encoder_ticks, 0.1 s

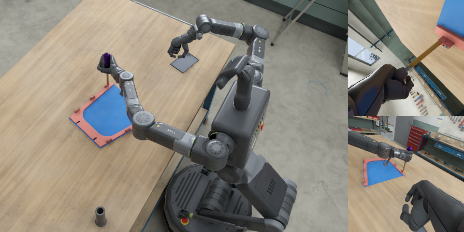R joints 86 79 -62 115 101 -63 21, 451 -277 192, -13 33 -94, 94 35 0, 0, tips 17 36 106, 19 58 108, 7 44 74, -10 40 66, -21 39 60. L joints 92 2 -97 52 -1 -26 1, 794 -58 156, 97 22 -10, -21 97 14, 0, tips 36 -63 103, 20 -35 71, 5 -34 71, -9 -30 67, -22 -29 65. Torso joints 190. Base. Camera 1 1078 1631, 17 -57 -80, -89 -43 12
3022,2952,1339,3358,3200,1326,2287,0,17,36,106,19,58,108,7,44,74,-10,40,66,-21,39,60,3092,2075,944,2644,2041,1751,2058,0,36,-63,103,20,-35,71,5,-34,71,-9,-30,67,-22,-29,65,190,0,0,2048

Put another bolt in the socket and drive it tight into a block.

3023,2953,1339,3359,3200,1326,2287,1,17,36,106,18,58,108,7,44,74,-10,40,66,-21,39,59,3075,2073,951,2637,2005,1752,2067,0,34,-65,102,21,-44,57,5,-43,58,-11,-41,53,-22,-39,48,190,0,0,2048
